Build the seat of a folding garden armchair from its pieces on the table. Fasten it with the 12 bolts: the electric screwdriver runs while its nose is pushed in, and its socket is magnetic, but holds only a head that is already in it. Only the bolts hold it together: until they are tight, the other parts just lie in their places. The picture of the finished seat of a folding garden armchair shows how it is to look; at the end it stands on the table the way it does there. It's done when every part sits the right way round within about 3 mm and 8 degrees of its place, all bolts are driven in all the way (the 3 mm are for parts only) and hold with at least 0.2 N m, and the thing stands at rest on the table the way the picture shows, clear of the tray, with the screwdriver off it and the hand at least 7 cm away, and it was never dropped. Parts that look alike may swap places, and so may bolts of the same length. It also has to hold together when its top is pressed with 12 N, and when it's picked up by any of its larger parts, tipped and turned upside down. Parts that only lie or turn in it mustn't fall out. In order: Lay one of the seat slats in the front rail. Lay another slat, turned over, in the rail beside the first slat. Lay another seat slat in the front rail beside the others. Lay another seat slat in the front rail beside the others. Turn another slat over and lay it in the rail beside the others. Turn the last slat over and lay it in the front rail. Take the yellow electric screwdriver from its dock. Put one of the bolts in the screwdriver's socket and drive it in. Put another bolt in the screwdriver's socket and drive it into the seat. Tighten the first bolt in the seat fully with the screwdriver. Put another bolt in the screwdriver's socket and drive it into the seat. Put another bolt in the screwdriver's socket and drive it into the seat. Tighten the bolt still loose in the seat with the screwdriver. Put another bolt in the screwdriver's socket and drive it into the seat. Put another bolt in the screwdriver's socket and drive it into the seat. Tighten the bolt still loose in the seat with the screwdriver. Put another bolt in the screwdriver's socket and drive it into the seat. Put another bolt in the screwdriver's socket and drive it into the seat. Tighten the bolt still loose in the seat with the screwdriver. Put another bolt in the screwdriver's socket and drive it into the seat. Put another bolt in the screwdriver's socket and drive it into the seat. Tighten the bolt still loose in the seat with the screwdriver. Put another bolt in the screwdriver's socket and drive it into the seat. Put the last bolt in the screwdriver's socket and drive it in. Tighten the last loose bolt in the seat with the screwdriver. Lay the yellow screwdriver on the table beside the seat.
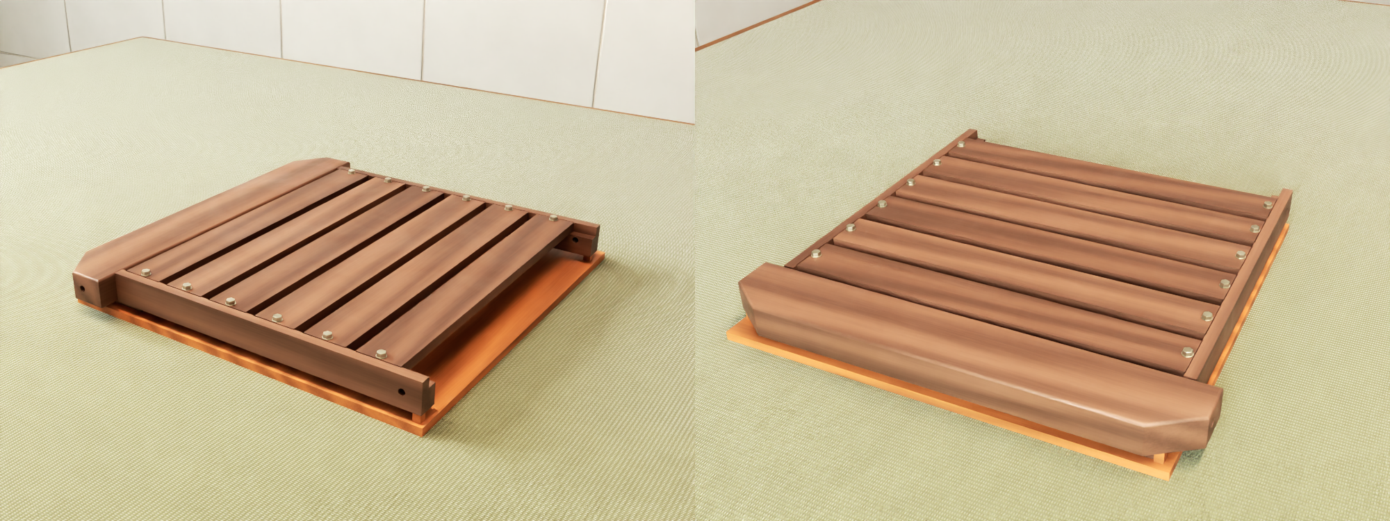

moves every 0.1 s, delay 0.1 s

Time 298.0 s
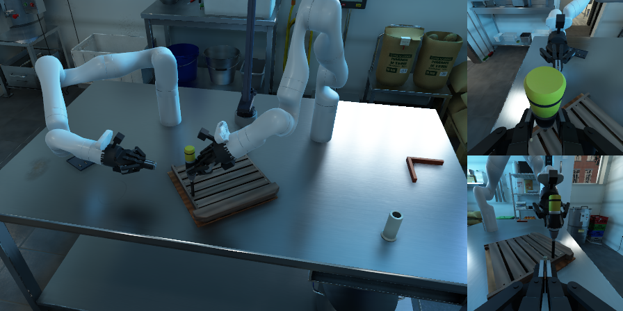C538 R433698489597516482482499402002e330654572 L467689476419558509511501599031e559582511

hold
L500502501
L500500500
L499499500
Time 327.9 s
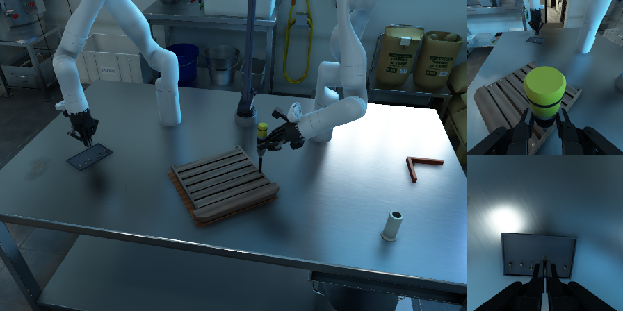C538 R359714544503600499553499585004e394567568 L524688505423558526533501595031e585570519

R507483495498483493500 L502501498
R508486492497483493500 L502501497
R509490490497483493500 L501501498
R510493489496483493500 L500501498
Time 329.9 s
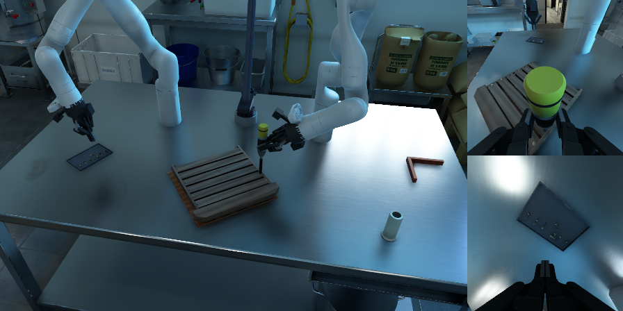C538 R368704536525597495502504600000e388567574 L525688504423558527532500595031e585571518

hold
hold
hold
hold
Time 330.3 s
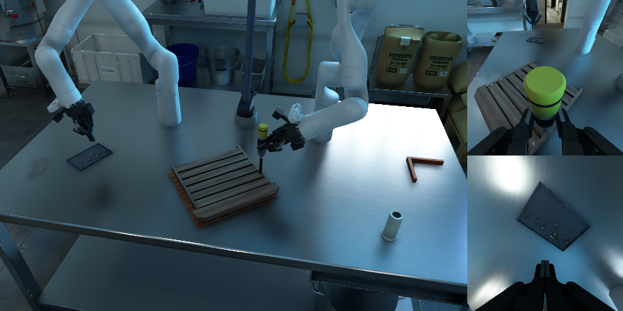C538 R368704536525597495502504600000e388567574 L525688504423558526532500595031e585571518

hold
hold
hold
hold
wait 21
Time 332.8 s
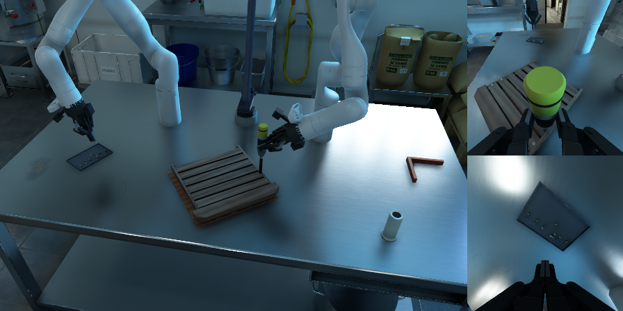C538 R368704536525597495502504600000e388567574 L525688504423558526532500595031e585571518

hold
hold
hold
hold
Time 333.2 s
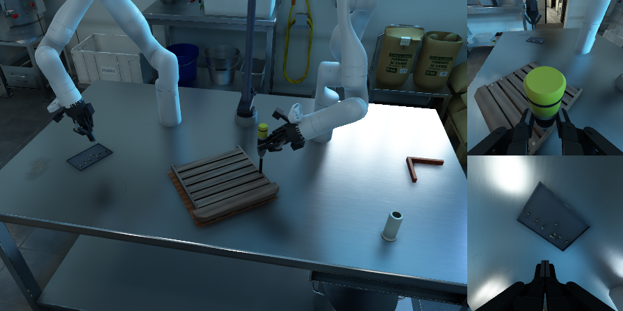C538 R368704536525597495502504600000e388567574 L525688504423558526532500595031e585571518

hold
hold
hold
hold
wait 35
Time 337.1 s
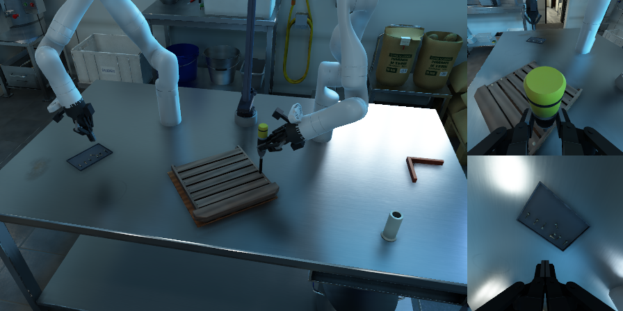C538 R368704536525597495502504600000e388567574 L525688504423558526532500595031e585571518

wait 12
R499499499501501501500 L500499500
R498498497501503502508 L500498501
R496500494502506503500 L499498501
R494504493503510503500 L499499501
R494507491504513504500 L499501500
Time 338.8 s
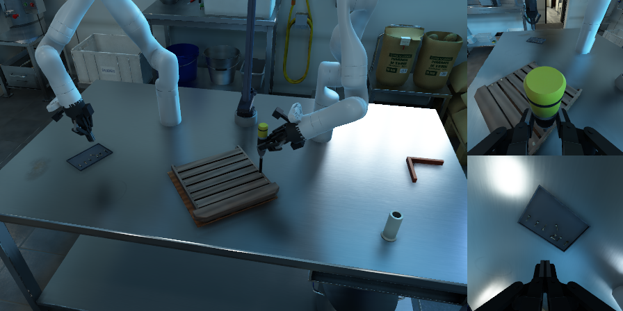C538 R367704535522597496508502600006e389567572 L524687505423558526532500595031e585570519

R492507491504514505500 L500502500
R493507490504515506500 L501503500
R491507491503515506500
R493508492503515506500 L501502499
